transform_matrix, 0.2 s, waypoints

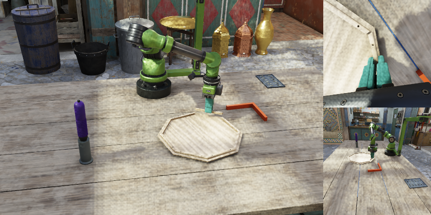R 281 195 804, 0 0 -100, -88 48 0, 8. Camera 1481 -205 1527, -86 14 -50, 16 99 1
matrix: -0.475 -0.880 0.004 0.281 -0.880 0.475 -0.002 0.195 0.000 -0.004 -1.000 0.804; gripper: 0.008

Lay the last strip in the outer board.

matrix: -0.467 -0.884 0.004 0.282 -0.884 0.467 -0.002 0.194 0.000 -0.004 -1.000 0.799; gripper: 0.000
